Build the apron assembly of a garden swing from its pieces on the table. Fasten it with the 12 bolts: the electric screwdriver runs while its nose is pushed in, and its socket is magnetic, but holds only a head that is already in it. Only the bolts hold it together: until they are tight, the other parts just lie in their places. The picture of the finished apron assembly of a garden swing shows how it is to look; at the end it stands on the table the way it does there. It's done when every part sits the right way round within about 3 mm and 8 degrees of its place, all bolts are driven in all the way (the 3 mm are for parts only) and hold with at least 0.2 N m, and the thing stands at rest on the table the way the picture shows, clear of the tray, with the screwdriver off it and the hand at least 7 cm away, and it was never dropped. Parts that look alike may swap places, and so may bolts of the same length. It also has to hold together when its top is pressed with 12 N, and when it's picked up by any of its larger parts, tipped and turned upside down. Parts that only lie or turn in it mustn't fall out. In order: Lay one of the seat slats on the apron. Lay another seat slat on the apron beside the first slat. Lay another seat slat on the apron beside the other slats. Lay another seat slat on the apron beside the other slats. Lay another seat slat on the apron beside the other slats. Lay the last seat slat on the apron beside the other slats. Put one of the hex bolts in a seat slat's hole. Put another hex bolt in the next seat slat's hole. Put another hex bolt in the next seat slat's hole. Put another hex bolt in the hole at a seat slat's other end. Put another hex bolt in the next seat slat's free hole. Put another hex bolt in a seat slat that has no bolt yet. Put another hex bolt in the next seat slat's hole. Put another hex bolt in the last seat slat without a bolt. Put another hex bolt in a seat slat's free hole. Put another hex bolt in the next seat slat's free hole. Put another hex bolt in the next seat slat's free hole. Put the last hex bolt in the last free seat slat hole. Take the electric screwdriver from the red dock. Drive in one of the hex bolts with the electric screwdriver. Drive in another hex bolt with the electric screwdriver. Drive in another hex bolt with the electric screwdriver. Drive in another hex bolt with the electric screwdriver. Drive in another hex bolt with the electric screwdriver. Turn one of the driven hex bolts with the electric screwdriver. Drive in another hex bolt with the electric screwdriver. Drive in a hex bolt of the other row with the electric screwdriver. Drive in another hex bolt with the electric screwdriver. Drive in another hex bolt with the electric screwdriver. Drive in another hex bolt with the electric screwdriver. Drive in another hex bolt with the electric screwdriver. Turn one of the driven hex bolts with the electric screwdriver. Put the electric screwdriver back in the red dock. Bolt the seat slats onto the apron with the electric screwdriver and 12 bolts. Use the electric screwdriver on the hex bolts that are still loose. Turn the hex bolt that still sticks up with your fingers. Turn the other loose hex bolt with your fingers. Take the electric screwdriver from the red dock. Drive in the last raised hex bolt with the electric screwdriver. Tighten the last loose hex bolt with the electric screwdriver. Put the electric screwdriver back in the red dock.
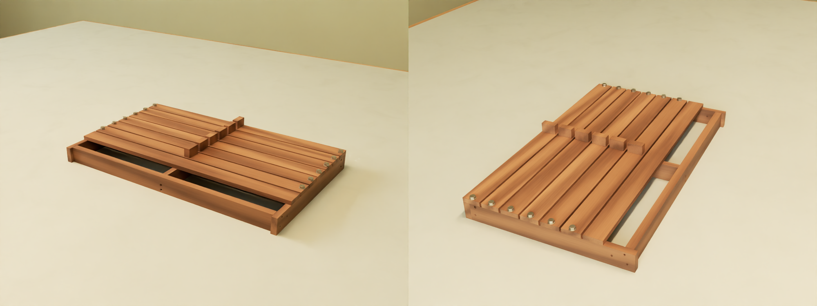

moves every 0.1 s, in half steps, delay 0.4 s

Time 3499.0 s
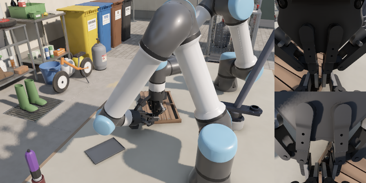C528 R520663489498600500443498582005 L519662488578534552555501417030

hold
hold
hold
hold
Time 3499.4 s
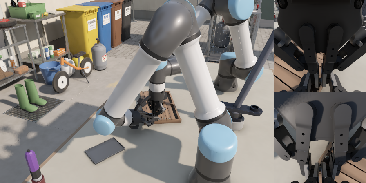C528 R520663489498600500443498582005 L519662488578534552555501417030

hold
hold
hold
hold
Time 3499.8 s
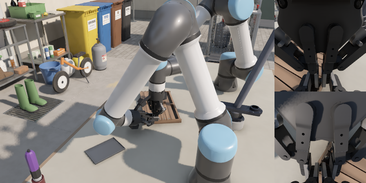C528 R520663489498600500443498582005 L519662488578534552555501417030

hold
hold
hold
hold
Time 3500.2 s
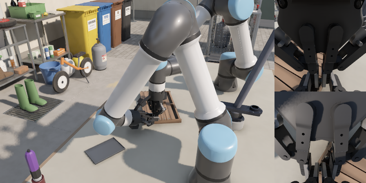C528 R520663489498600500443498582005 L519662488578534552555501417030

hold
hold
hold
hold
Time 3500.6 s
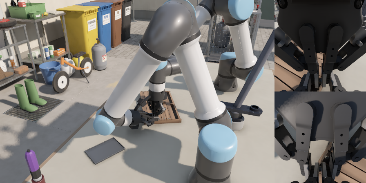C528 R520663489498600500443498582005 L519662488578534552555501417030

hold
hold
hold
hold
